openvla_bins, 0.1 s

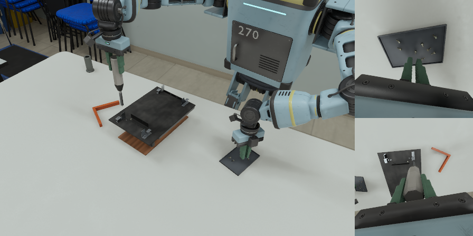R -219 -179 930, -3 74 67, -87 -34 35, 33. L 266 147 1023, 2 82 57, 94 -21 28, 9. Base. Camera 826, 3 -74 -67

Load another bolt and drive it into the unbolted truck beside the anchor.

127 134 133 128 128 128 2 128 128 128 128 128 128 22 128 128 128
